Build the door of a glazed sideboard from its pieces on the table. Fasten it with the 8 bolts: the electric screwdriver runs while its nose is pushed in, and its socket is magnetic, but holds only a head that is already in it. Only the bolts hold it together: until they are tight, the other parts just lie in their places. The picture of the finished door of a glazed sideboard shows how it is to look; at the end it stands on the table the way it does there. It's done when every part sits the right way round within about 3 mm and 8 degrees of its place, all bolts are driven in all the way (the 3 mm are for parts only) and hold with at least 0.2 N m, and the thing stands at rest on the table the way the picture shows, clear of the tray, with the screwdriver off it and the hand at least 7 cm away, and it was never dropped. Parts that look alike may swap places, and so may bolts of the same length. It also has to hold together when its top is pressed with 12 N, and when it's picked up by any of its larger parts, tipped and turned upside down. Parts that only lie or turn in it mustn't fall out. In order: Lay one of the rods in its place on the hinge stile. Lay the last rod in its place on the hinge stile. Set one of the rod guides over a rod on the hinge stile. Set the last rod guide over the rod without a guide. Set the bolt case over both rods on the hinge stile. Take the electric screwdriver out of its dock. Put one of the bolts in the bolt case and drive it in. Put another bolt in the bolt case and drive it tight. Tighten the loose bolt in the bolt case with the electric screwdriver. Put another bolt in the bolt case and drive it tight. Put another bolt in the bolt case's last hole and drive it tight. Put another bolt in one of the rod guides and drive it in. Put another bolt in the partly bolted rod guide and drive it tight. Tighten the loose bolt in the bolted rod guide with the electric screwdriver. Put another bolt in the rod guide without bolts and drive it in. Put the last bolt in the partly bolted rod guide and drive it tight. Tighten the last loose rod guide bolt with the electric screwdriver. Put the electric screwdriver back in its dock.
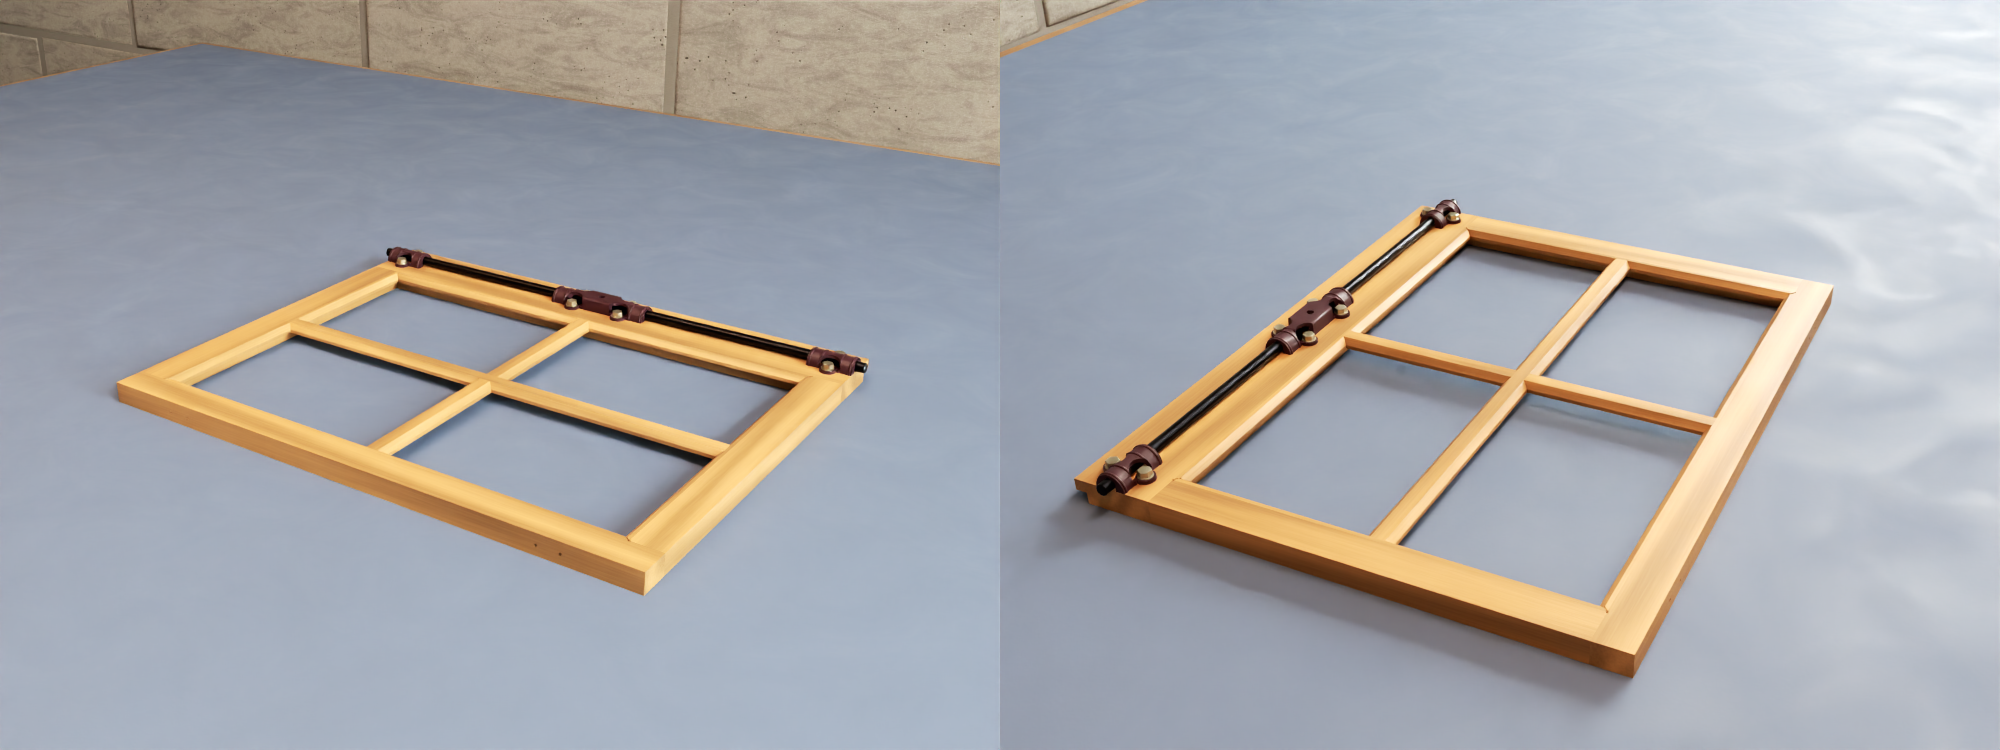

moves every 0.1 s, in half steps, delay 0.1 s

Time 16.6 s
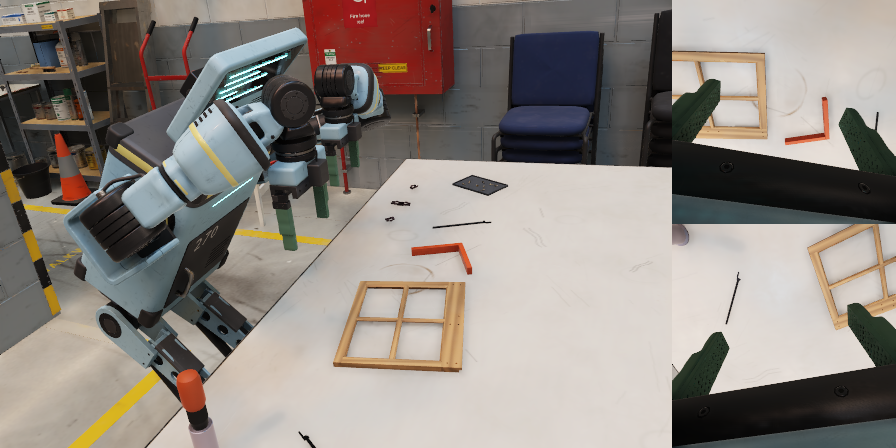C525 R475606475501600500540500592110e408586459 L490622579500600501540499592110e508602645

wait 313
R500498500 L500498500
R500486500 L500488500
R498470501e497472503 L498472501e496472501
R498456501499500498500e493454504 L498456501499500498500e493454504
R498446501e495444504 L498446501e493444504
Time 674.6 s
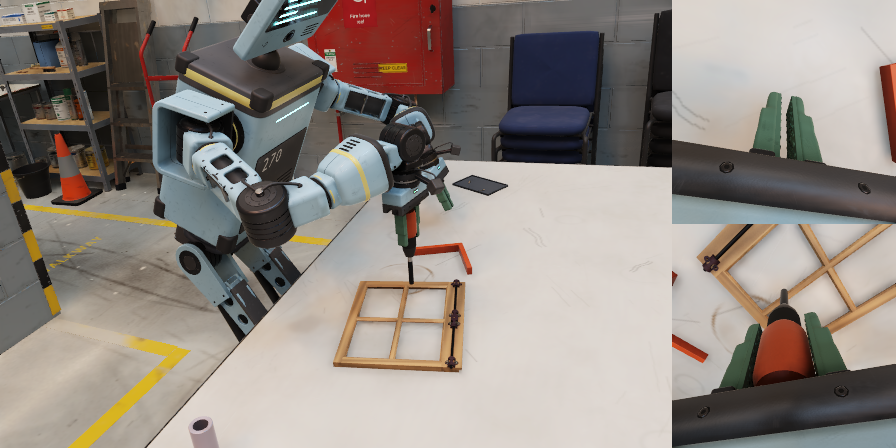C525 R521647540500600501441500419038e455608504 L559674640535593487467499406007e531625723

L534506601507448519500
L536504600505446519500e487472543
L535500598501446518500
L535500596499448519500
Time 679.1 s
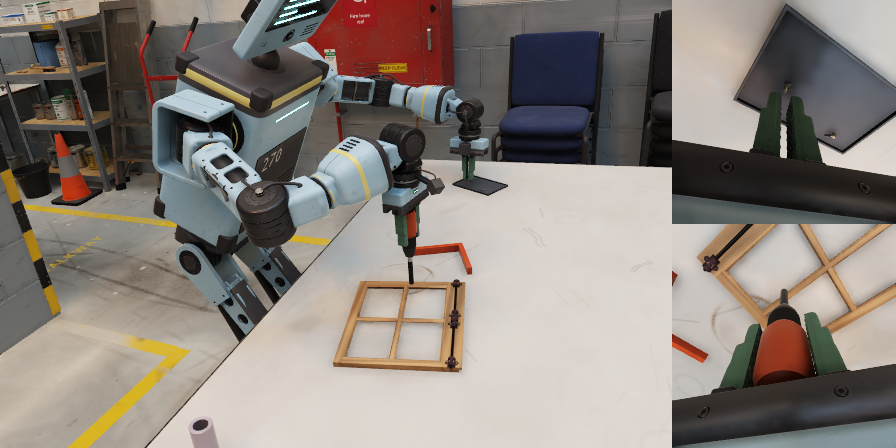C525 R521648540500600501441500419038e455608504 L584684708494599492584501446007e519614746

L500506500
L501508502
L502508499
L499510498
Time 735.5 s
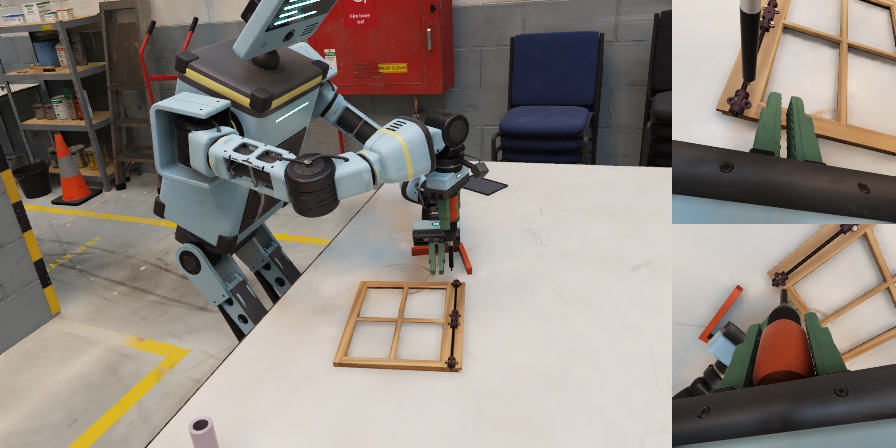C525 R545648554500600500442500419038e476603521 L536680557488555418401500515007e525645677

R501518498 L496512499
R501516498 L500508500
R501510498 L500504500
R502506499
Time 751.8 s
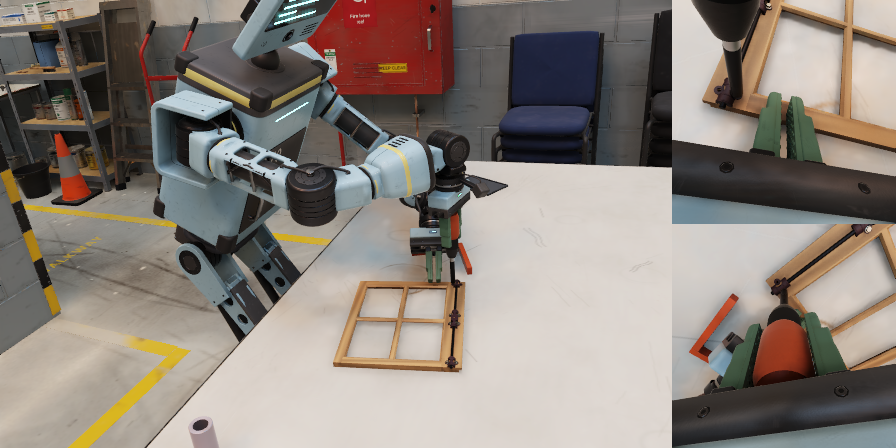C525 R545658554500600500442500419038e475608522 L535684556488556418401500515007e524646676

hold
hold
R500508500
hold
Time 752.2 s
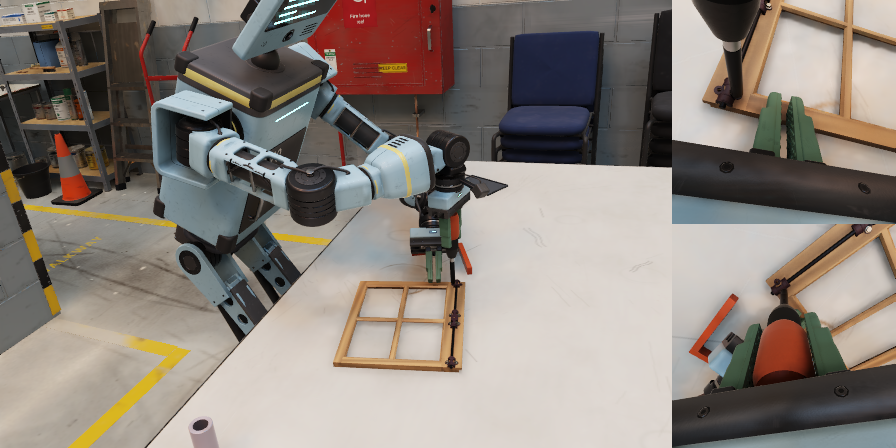C525 R545658554500600500442500419038e475608522 L535684556488556418401500515007e524646676

hold
R499508498
hold
hold
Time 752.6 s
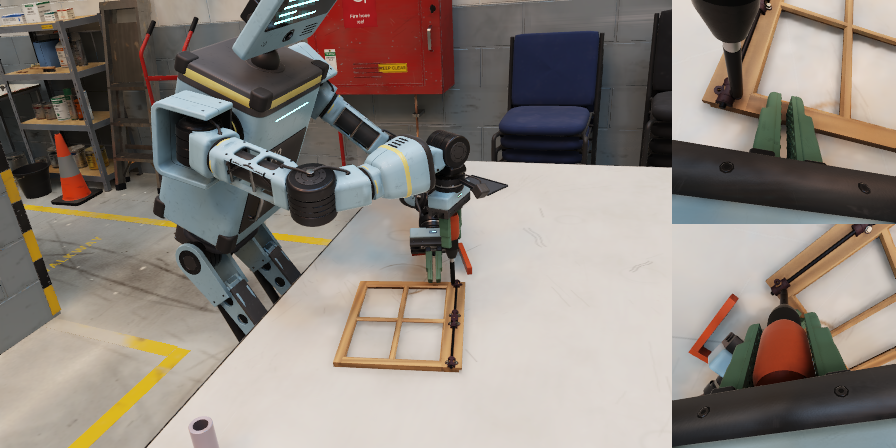C525 R545658554500600500442500419038e475608522 L535684556488556418401500515007e524646676

R500508500
hold
hold
R499508498
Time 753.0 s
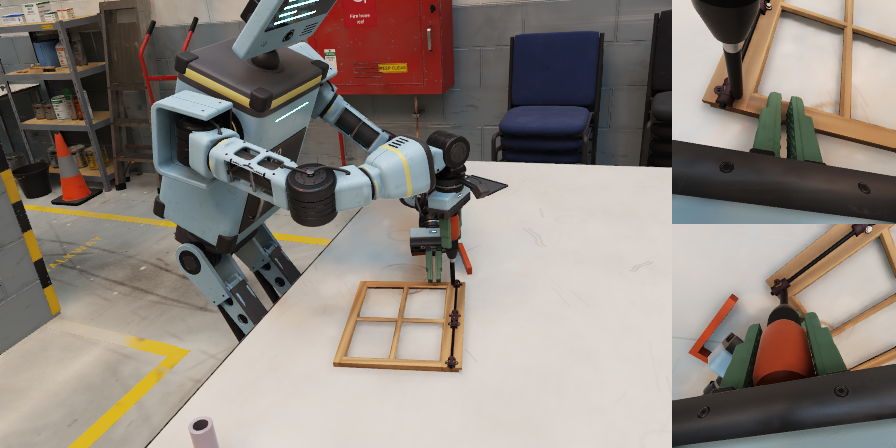C525 R545658554500600500442500419038e475608522 L535684556488556418401500515007e524646676

hold
hold
hold
R500506500
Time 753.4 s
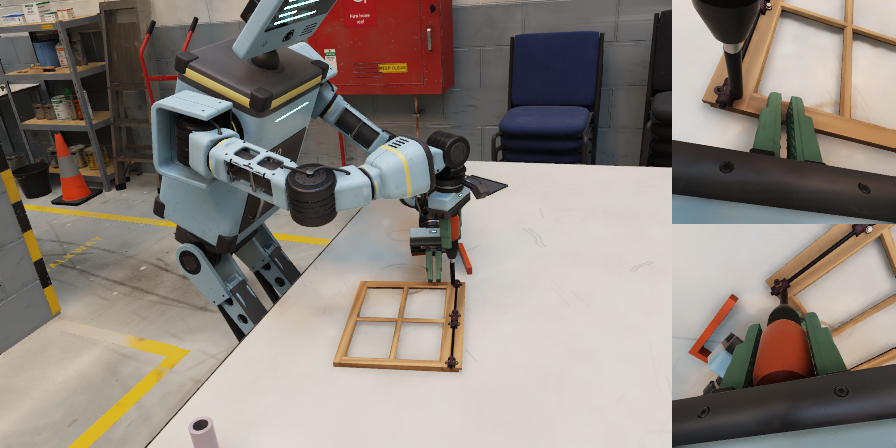C525 R545658554500600500442500419038e475608522 L535684556488556418401500515007e524646676

R499500498
R499496498
R499494498
R499490498
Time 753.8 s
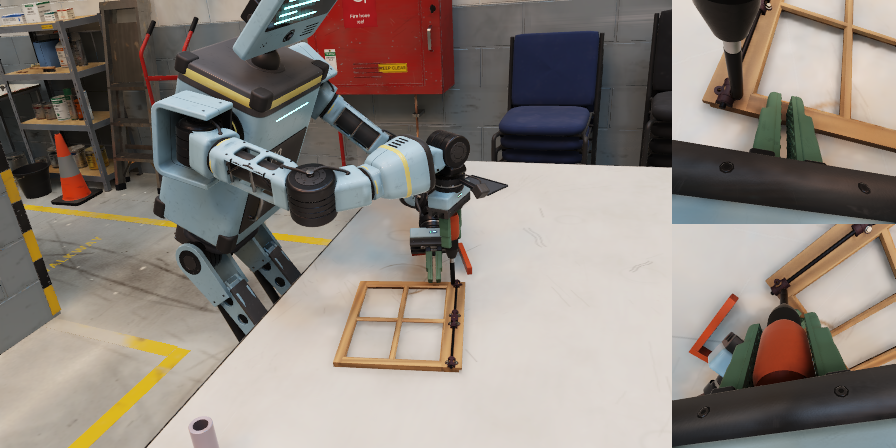C525 R545658554500600500442500419038e475608522 L535684556488556418401500515007e524646676

R499486498
R499484498
R502486499
R502486501
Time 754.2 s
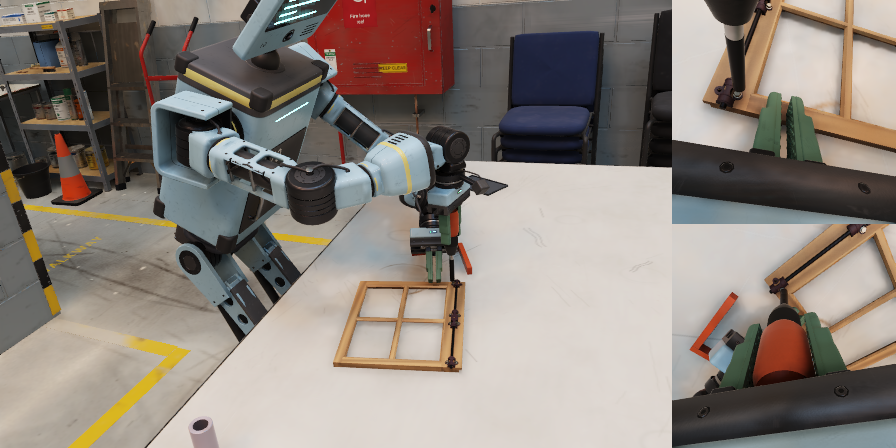C525 R545655553500600500442500419038e475607521 L535684556488556418401500515007e524646676

R501488502
R501490502
R500490500
hold
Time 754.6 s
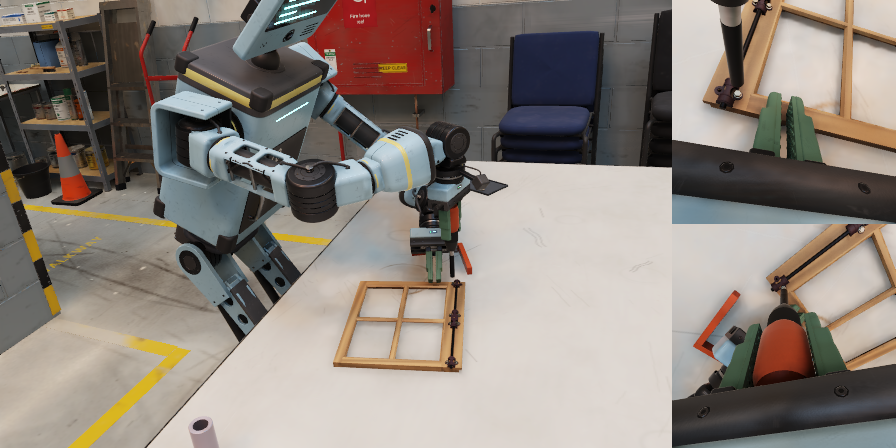C525 R545653554500600500442500419038e475606521 L535684556488556418401500515007e524646676

hold
hold
R500498500
hold
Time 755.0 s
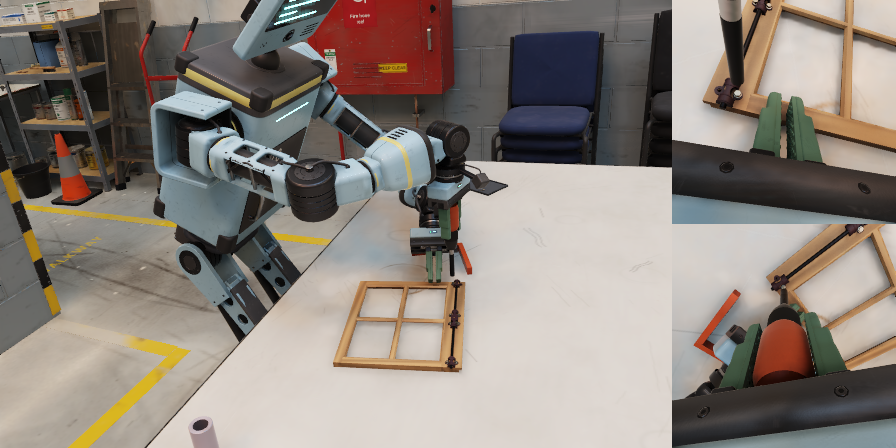C525 R545653554500600500442500419038e475606521 L535684556488556418401500515007e524646676

hold
hold
hold
hold
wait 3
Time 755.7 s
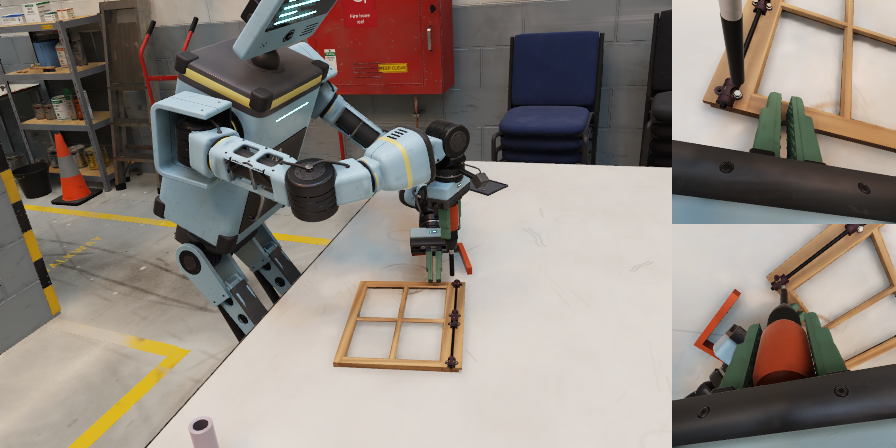C525 R545652554500600500442500419038e475606521 L535684556488556418401500515007e524646676

hold
hold
hold
hold
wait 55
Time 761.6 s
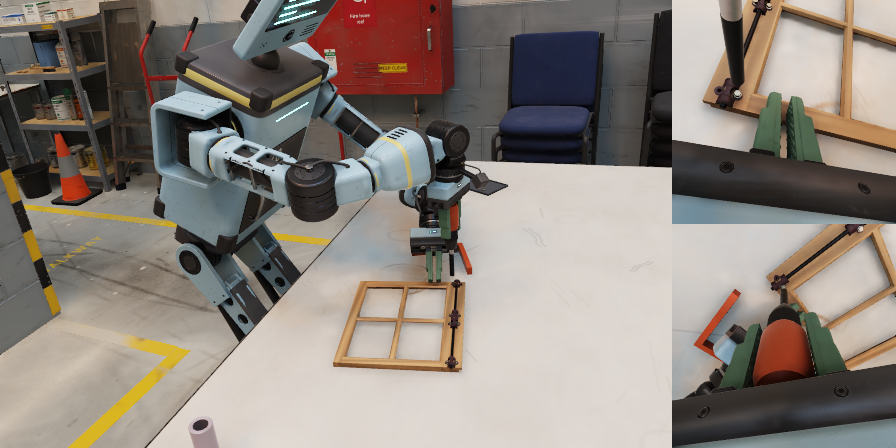C525 R545652554500600500442500419038e475606521 L535684556488556418401500515007e524646676

hold
hold
hold
hold
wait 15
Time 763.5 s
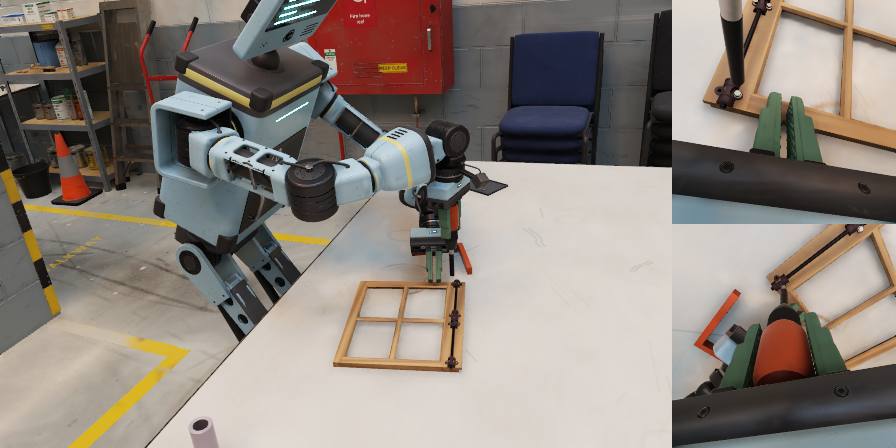C525 R545652554500600500442500419038e475606521 L535684556488556418401500515007e524646676

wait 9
R502494499 L499508504
R501482498 L501498504
R504468499 L501486504
R511458501 L502470506
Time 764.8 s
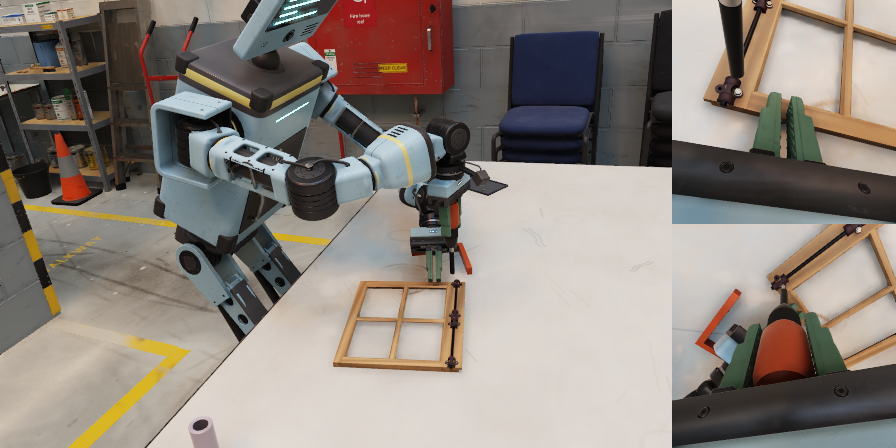C525 R546649553500600500442500419038e476604521 L535682557488557419401499515007e525646676

R515460502 L508464521502496499493
R513472501 L522470550508484500500
R508486498 L535480575515474500500
R504494499 L540486586518468499500
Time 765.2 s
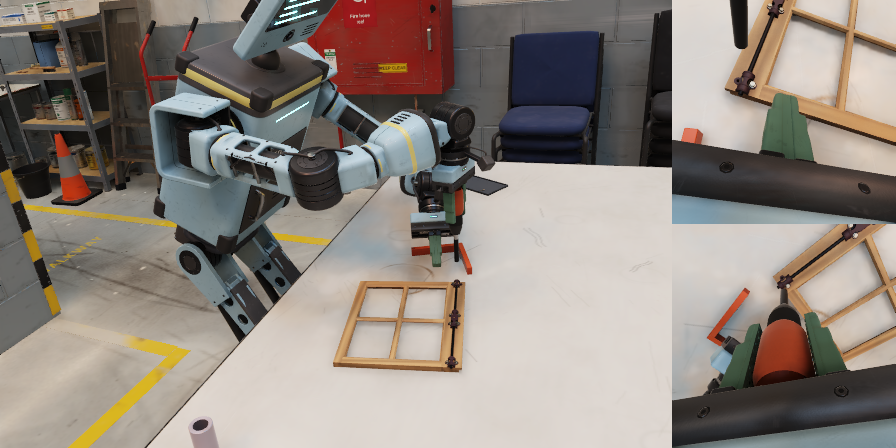C525 R548643553500600500442500419038e478600523 L540676567497562422400499503000e527644686

L544486592521464500500
L548490599521464502500
L551496602520464505500
L545500602521462507500
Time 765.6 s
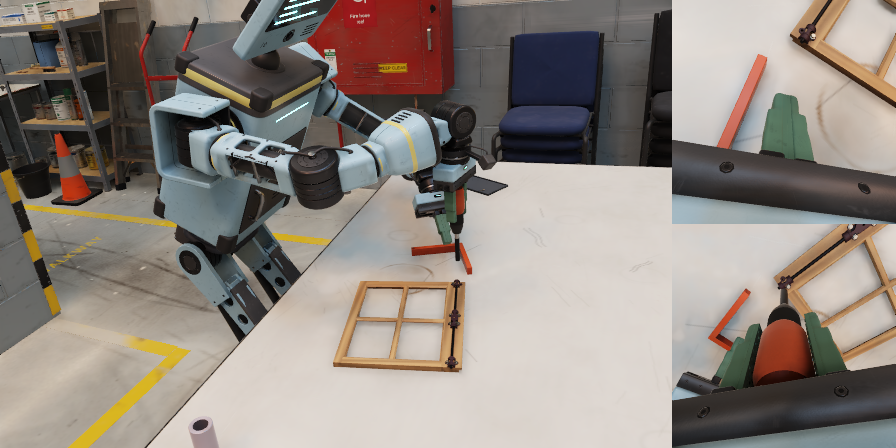C525 R548643553500600500442500419038e478600524 L550674588516573434403499476000e528642700

L540502601521462507500
L542504600521462507500
L544504600519462509500e503476547
L544500600518464512500
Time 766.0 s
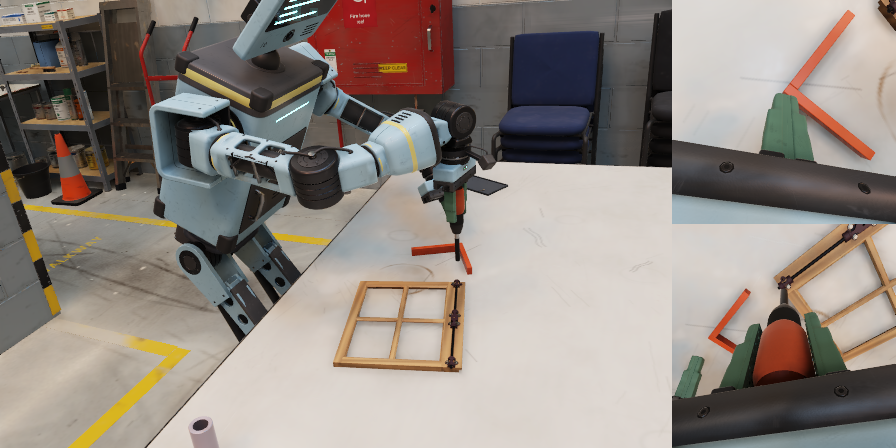C525 R548643553500600500442500419038e478600524 L560674611529583452414500448000e528638712

L542498600518464514500
L538500601516462514500
L536504602516462514500
L536508602514464515500
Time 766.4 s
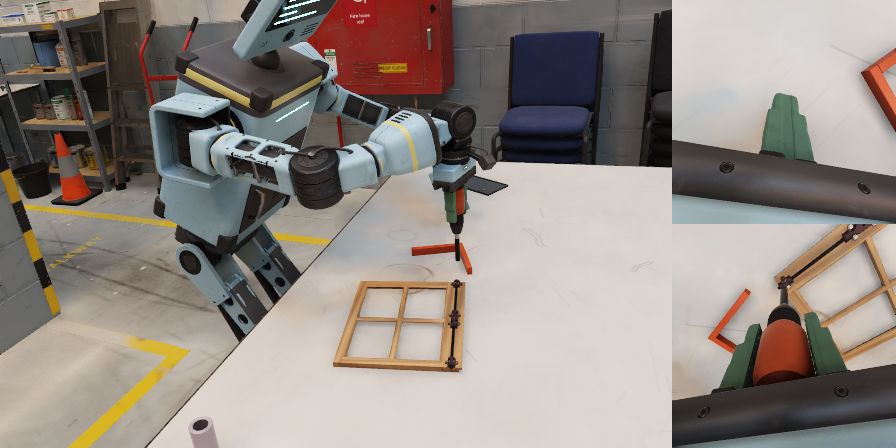C525 R548643553500600500442500419038e478600524 L569674633530591472433499426000e527633721

L540506601513464517500
L546502599513462517500
L548500599511462518500
L540506599509464518500
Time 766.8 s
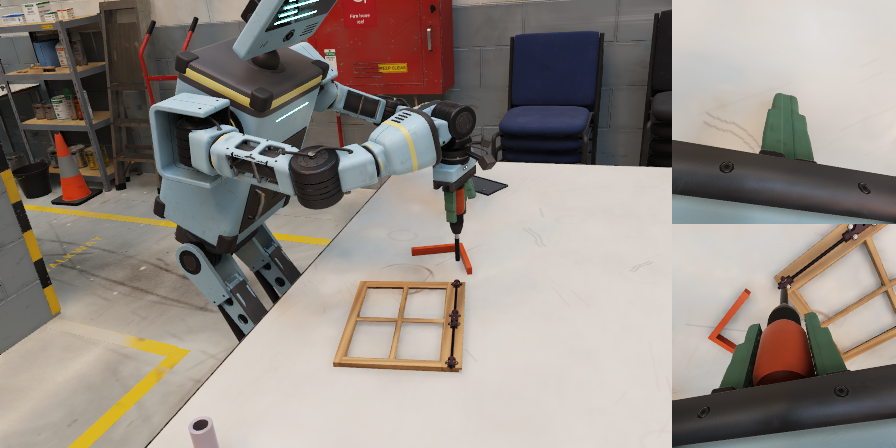C525 R548643553500600500442500419038e478600524 L578675656523596488457499410000e526628728

L535512598509464518500
L534518594507464519500
L535520588505464519500
L531522581503468518500
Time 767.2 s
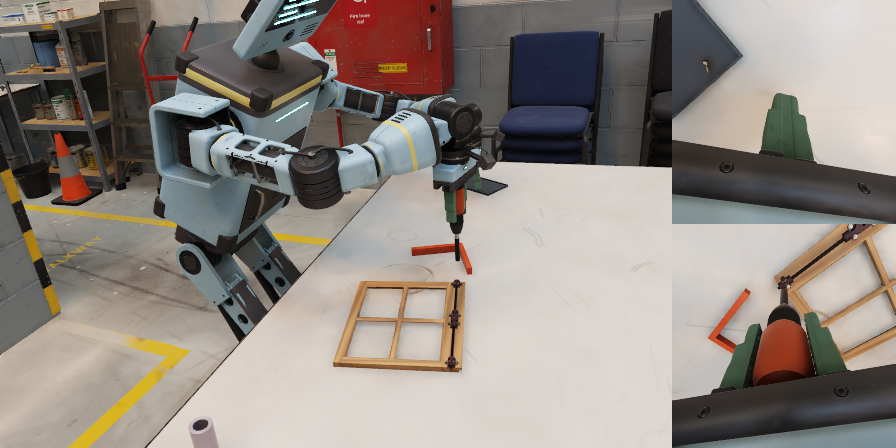C525 R548643553500600500442500419038e478600524 L586678677510599498483500401000e525625732

L525520570502474514500
L519518555501478512500
L514512538500484508500
L510508522501490504500
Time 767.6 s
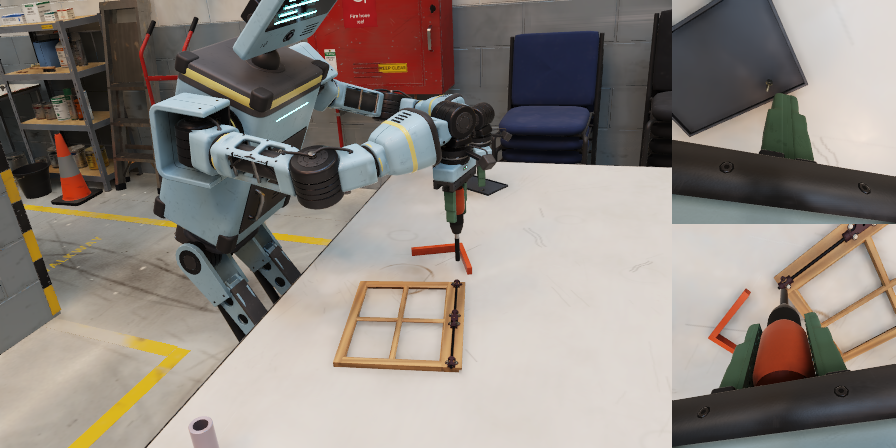C525 R548643553500600500442500419038e478600524 L591682689501600499500499400000e526624732

L504504513501494502500
hold
L501500502
hold
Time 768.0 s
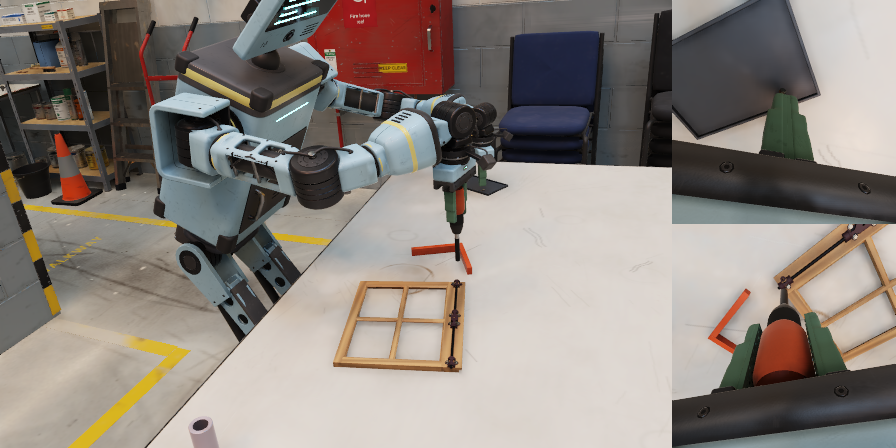C525 R548643553500600500442500419038e478600524 L591683691500600500503500400000e526624732

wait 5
L501504502
L501506502
L500508500
L498508501
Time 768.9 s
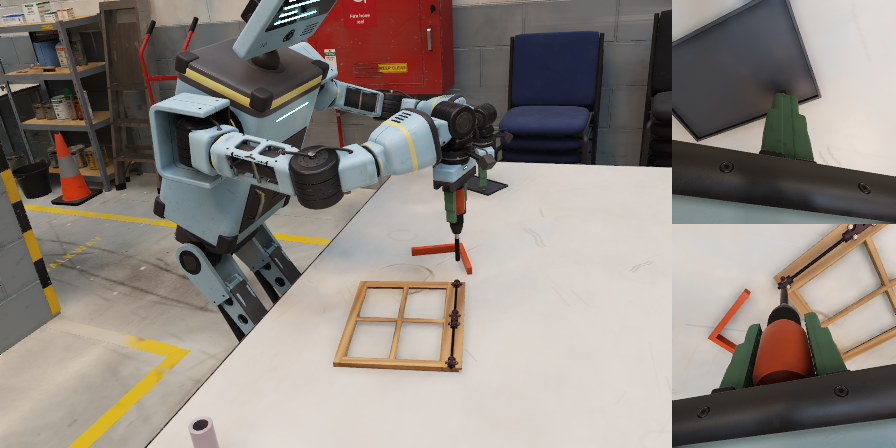C525 R548643553500600500442500419038e478600524 L592684691500600500503500400000e526625732

L498506501
L500506500
hold
L500504500
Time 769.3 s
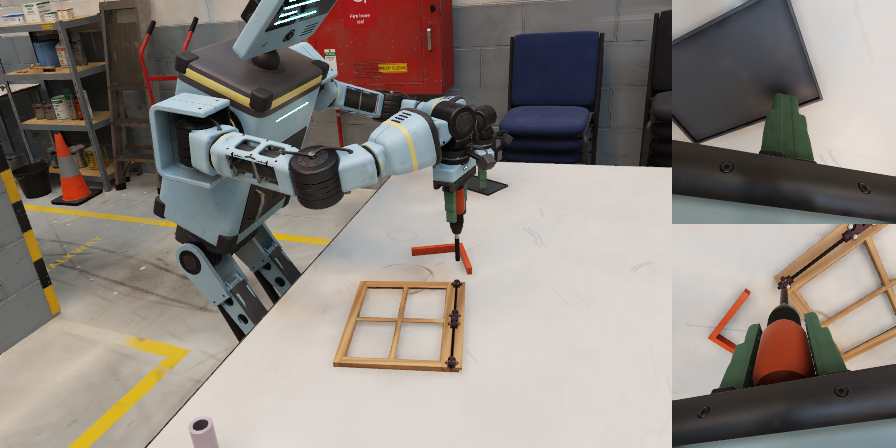C525 R548643553500600500442500419038e478600524 L591685691500600500503500400000e526625732

L500504500
L500506500
L500506500
L500504500
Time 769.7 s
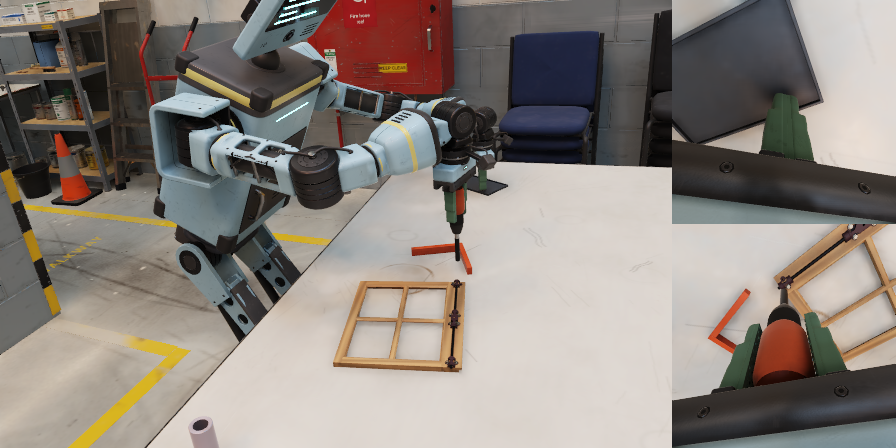C525 R548643553500600500442500419038e478600524 L591686691500600500503500400000e526626731

L500500500
hold
hold
hold
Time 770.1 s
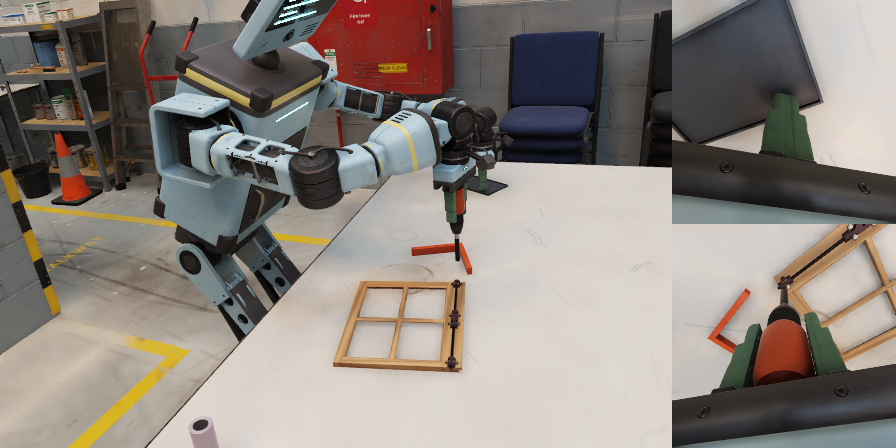C525 R548643553500600500442500419038e478600524 L591686691500600500503500400000e526626731

hold
hold
L501500502
L501500504
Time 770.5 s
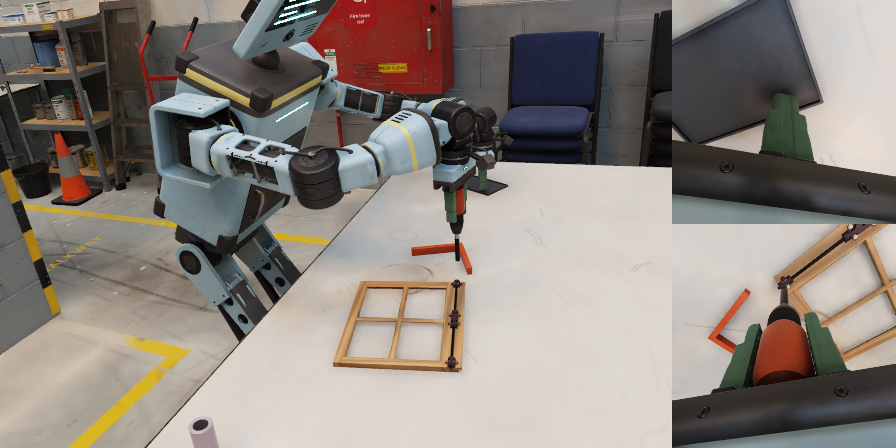C525 R548643553500600500442500419038e478600524 L591686691500600500503500400000e526626731

L504502505
L508502508
L511502509
L511502509502500501500
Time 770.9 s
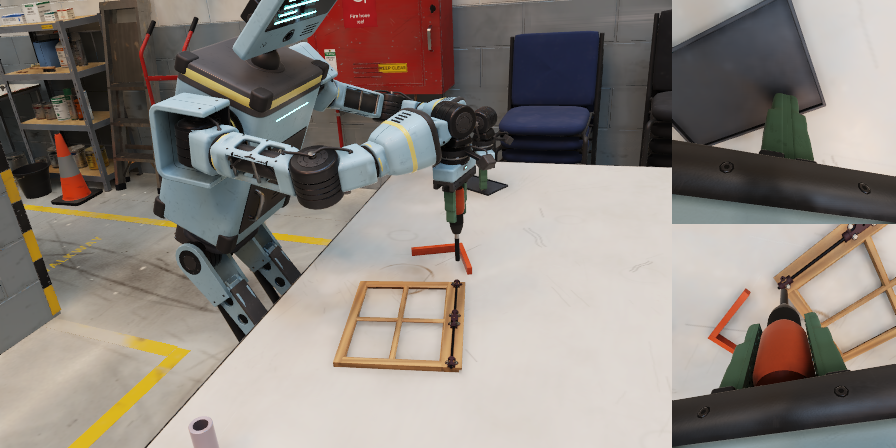C525 R548643553500600500442500419038e478600524 L593686692500600500503500400000e526625731

L511502509
L513502509500500500500
L511502509
L508502506
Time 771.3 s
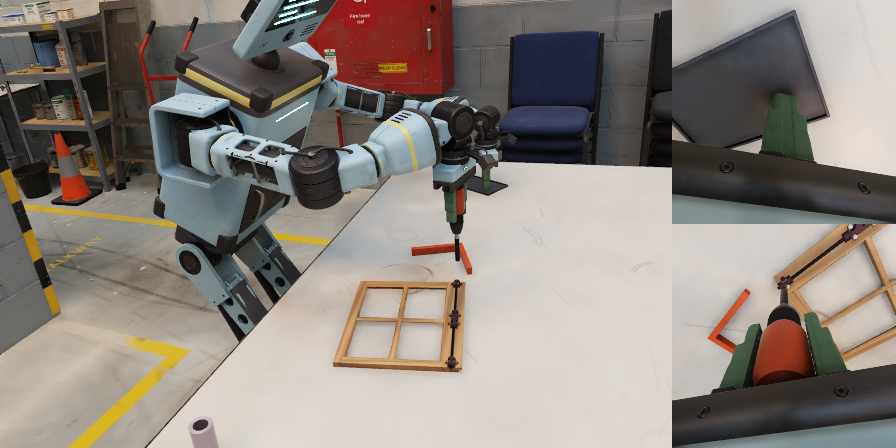C525 R548643553500600500442500419038e478600524 L595686694500600500503500400000e527625730

L505500505
L502496501
L492490500500500500514
L474488497500500500509
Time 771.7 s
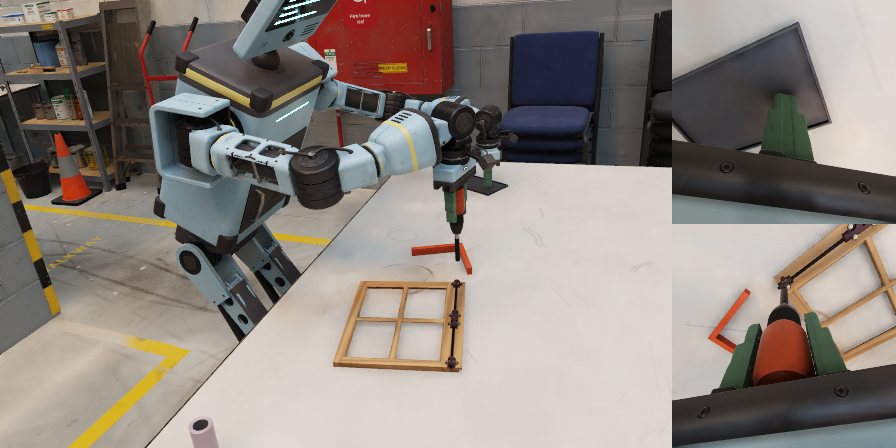C525 R549643553500600500442500419038e478600524 L596686695500600500503500400000e527624730

L470490496
L482496497
hold
L500500500
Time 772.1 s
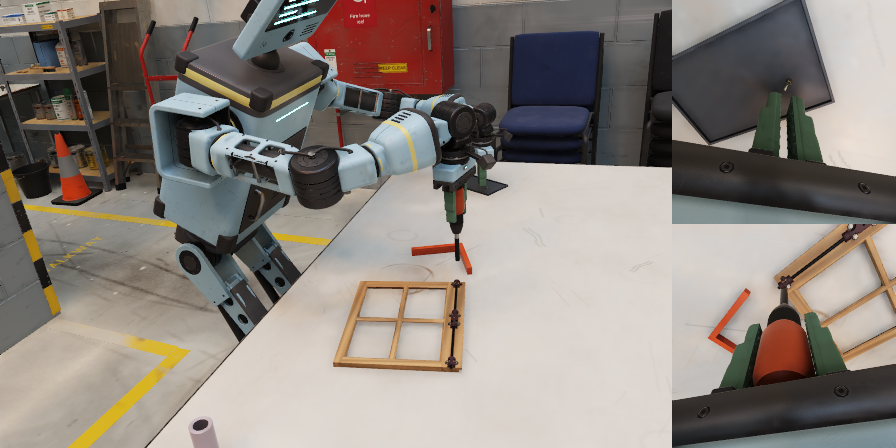C525 R548643553500600500442500419038e478600524 L591684694500600500503500400008e525624733

hold
hold
hold
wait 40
L502502499499502504500
